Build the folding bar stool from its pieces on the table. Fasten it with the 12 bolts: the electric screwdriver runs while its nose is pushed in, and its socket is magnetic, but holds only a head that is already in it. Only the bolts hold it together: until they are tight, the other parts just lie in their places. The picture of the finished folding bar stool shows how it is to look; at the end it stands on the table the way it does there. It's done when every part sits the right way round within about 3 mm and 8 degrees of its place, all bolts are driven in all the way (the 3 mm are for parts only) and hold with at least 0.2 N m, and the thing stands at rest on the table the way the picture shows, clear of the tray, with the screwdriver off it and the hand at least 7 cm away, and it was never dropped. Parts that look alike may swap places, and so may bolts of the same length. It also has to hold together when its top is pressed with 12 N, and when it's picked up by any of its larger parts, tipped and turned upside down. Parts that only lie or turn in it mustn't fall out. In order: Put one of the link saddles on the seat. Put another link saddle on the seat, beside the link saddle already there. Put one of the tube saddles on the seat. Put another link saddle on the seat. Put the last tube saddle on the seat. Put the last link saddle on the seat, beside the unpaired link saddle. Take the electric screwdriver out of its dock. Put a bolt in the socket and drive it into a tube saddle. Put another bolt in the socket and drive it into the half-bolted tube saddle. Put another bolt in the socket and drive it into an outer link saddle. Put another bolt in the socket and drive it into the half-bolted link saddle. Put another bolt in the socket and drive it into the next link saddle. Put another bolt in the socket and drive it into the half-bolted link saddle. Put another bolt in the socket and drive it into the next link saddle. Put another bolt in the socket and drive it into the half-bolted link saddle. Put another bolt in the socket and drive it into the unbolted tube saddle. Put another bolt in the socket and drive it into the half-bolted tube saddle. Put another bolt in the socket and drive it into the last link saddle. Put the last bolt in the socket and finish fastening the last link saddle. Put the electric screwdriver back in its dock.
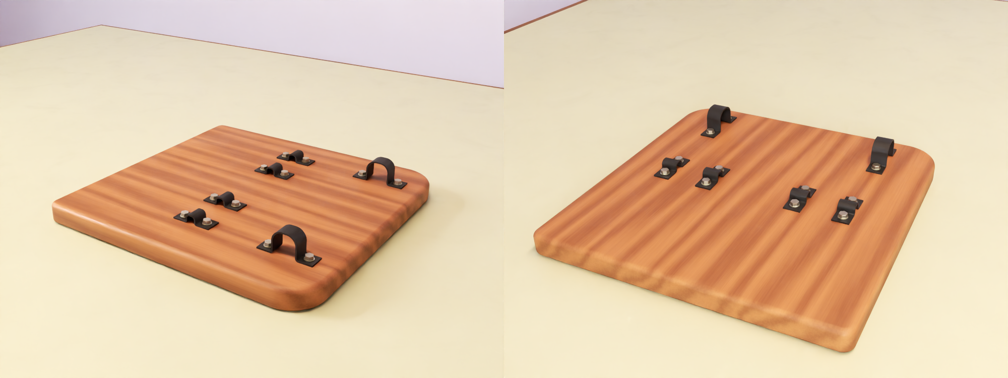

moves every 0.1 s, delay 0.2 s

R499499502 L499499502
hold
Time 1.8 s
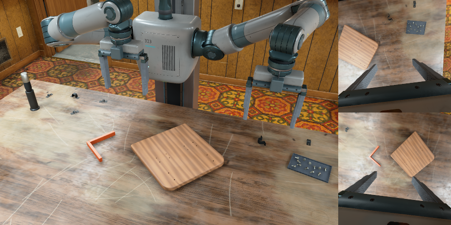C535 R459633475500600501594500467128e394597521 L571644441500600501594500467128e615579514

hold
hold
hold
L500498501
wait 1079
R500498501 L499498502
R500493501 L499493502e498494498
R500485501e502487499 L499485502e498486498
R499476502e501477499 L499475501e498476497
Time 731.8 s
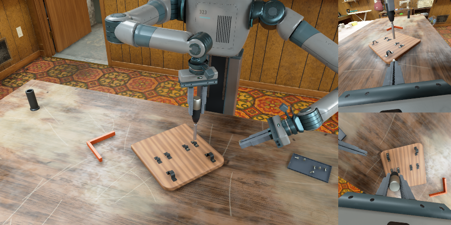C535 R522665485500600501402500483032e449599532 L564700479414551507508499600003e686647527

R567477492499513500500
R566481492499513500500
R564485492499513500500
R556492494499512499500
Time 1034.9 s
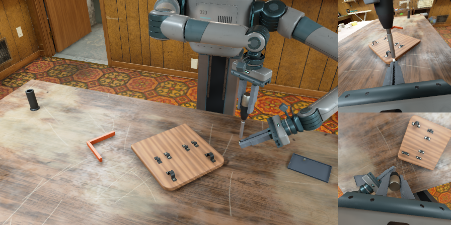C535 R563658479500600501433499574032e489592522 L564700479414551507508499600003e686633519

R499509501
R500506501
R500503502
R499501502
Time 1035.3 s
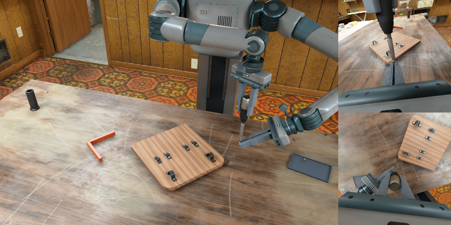C535 R563661479500600501433499574032e489593522 L564700479414551507508499600003e686633519

R499500502
hold
R499500501
R499500501
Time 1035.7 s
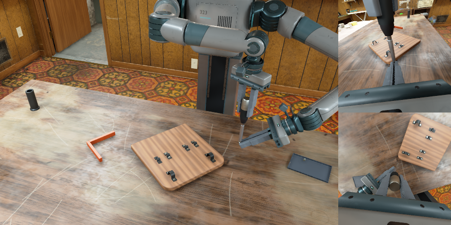C535 R563662479500600501433499574032e489594522 L564700479414551507508499600003e686633519

R499501501
R499501502500498500500
R499500502500495500500
R499500502500492500500
R499500501500491500500
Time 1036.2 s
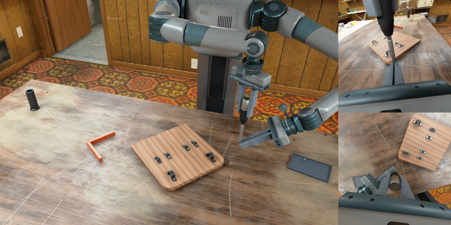C535 R563663479500600501432499573032e489594522 L564700479415551507508499600003e686633519

R499500501500493500500
hold
hold
hold
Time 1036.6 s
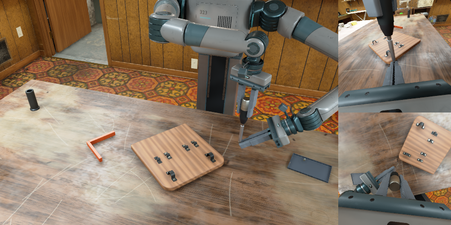C535 R563663479500600501426499568032e489594522 L564700479415552507508499600003e686632519

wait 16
R499500502
R499499502
R499498502
hold
R498498502
R499499502
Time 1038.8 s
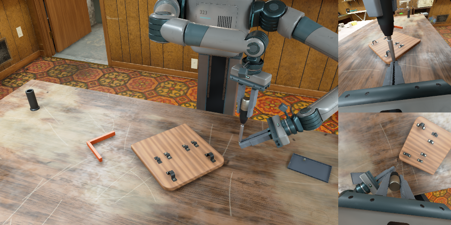C535 R563662479500600501426499567032e489594522 L563700479415551507508499600003e686632519

hold
R500500502
L500499502500500500500
hold
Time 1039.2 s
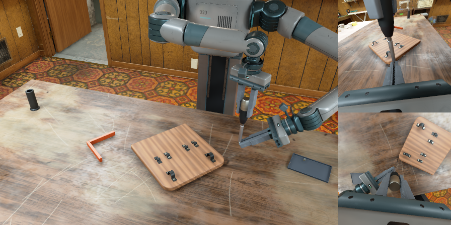C535 R563663479500600500426499567032e489594522 L563700479414551507508499600003e686633519

hold
R499499501 L499499501
hold
R499500501
hold
R499499502
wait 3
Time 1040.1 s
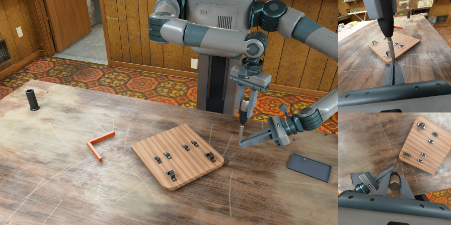C535 R563663479500600501426499567032e489595522 L564700479414551507508499600003e686633519

hold
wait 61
L500499501500500500514
L500499501500500500506
L500499502
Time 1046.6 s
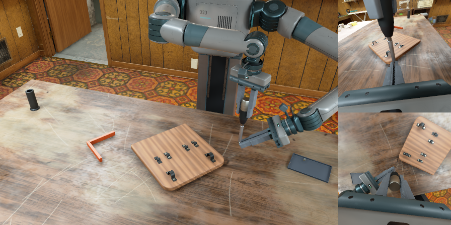C535 R563663479500600501426499567032e489595522 L563700479414551507508499600005e686633519

hold
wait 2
R498494501 L499499501
R495484501
R485479500
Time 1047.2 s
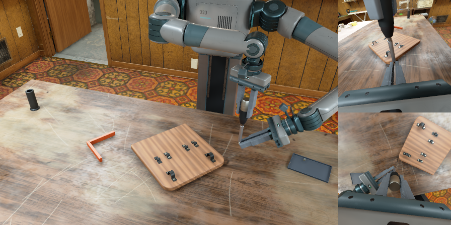C535 R563663479500600501426499567032e489595522 L564700479414551507508499600007e686633519

R468480498
R450488496 L499496501
R437496493 L499490501
R430501491 L499486501499502499500
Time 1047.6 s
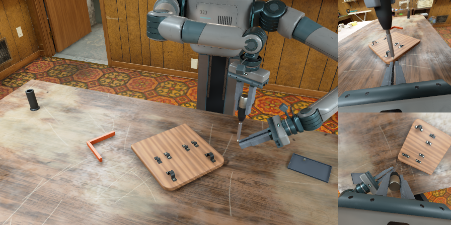C535 R560659479500600501426499567032e486592522 L564700479414551507508499600007e686633519

R428504491 L500486501499506498500
R428505491 L500489500499513497500
R428505492 L500492499499522495500e476499475
R428505491 L499493499498528493500
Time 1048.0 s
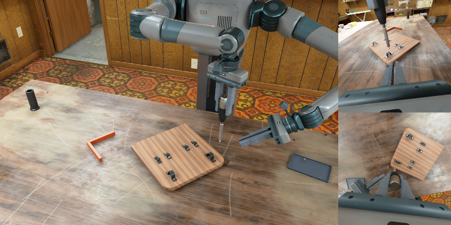C535 R540659476500600501426500567032e470592525 L563697479415551509510499600007e686631519

R427506491 L499494499497533491500
R427508491 L500494500497531491500
R427508492 L500495500497527493500
R430508493 L501496500498521494500
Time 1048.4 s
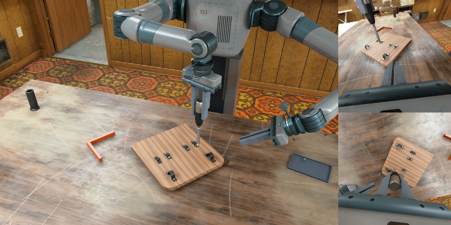C535 R519661473500600501426499567032e455594530 L564695478422556528534500594007e679631511

R435508494 L503498500497518495500
R443509495 L506500499496520495500
R455513496 L509503499495527494500
R468514497 L510504498493534493500
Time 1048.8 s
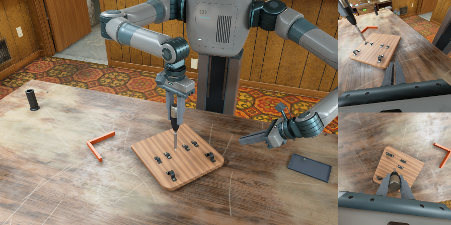C535 R497664470500600501426500567032e442596536 L564694478436562545557499582007e669630503

R480514498 L512506498492539493500e445493468
R489511500 L514506498490542493500
R494506501 L518507498489544494500
L521506497488544495500
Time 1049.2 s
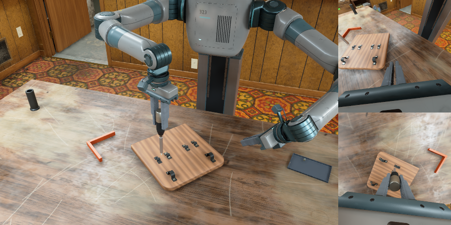C535 R486667469500600501426499567032e437599539 L566695477452568556576500566007e658630496

L523506498488544496500
L523505498488544497500
L523504499488544498500
L523503499487544500500e485488492
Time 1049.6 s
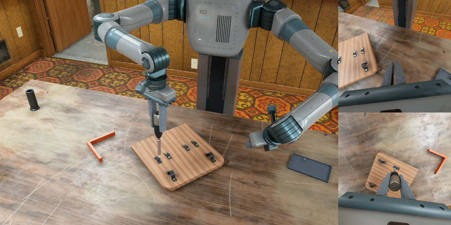C535 R484670469500600501426499567032e436600539 L573698476486577562598501521007e645627490

L523503500488544501500
L523502500488544503500
L524502501489544504500
L523502500489544506500
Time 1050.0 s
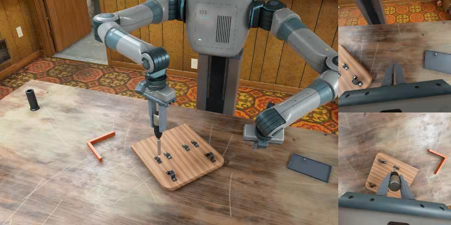C535 R484670469500600501426499567032e436600539 L579699475513585552597500475007e640624487

L523502501490544507500
L523502502491544508500e524491508
L524501503492543509500
L524501504494543510500
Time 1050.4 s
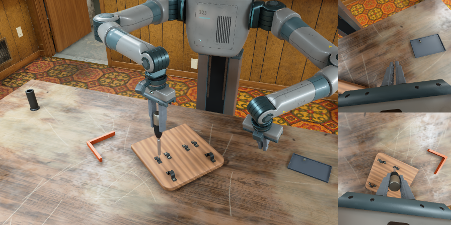C535 R484670469500600501426499567032e436600539 L587701475527591532576500435007e644621488

L525501504495543510500
L525502504496544511500
L526502504497544511500
L526502504499544512500
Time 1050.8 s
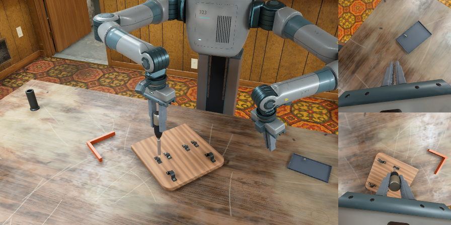C535 R484670469500600501426499567032e436600539 L594701475528595512539500408007e655619492

L527502504500543512500e547493531
L527501504501543512500
L528501503502543512500
L527501504504544512500
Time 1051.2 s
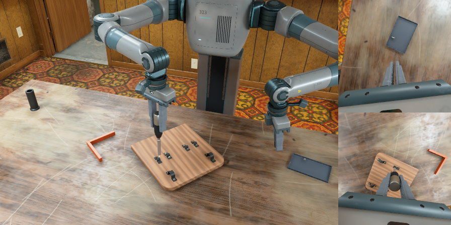C535 R484670469500600501426499567032e436600539 L602702476518598500494501400007e669617501

L528502504505544511500
L527503504506544510500
L527503504507544509500
L526504504508544509500e516495518
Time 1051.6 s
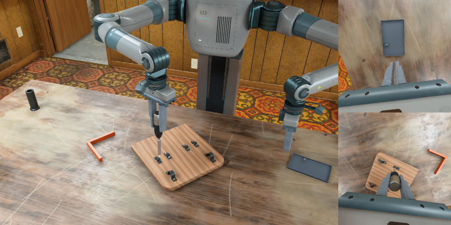C535 R484670469500600501426499567032e436601539 L610703477505600498451501413007e683615511

L525505503509544508500
L524506503510544507500
L522508502511544505500
L520508502511544504500
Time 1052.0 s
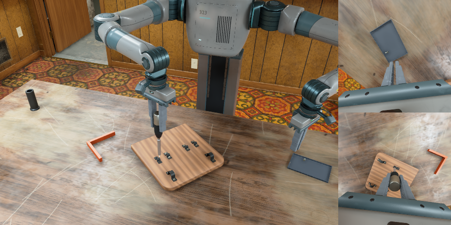C535 R484670469500600501426499567032e436600539 L619705478496600506418501443007e690614518

L517508501511544502500
L515508501512544501500
L513508501512544500500e477505476
L512507501512544498500
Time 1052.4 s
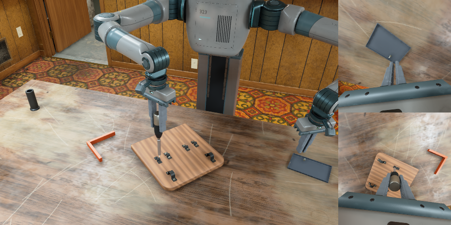C535 R484670469500600501426499567032e436600539 L625708478497598520401500486007e689615517

L511506500511543497500
L509504500510540496500
L507504499509535496500
L506502499506526496500
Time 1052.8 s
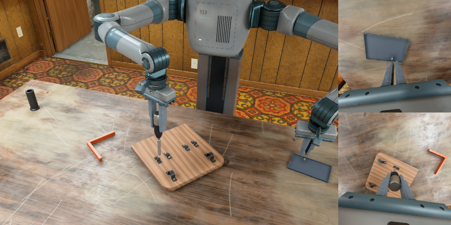C535 R484670469500600501426499567032e436600539 L629710478510595531405500531007e682616511

L504502500504517497500
hold
hold
hold
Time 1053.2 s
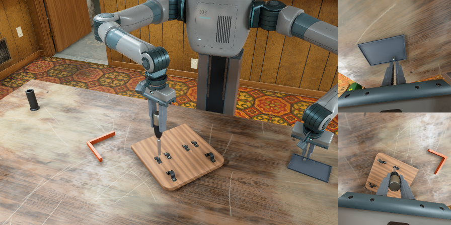C535 R484670469500600501426499567032e436600539 L631712477523592533419500559007e676618506

hold
hold
hold
hold
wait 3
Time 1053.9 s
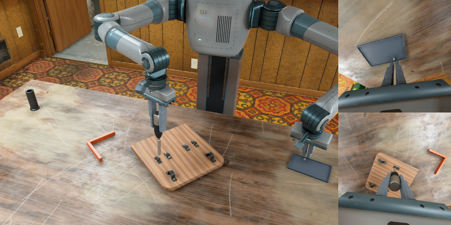C535 R484670469500600501426499567032e436600539 L632712477525591533421500562007e676618505

hold
hold
hold
hold
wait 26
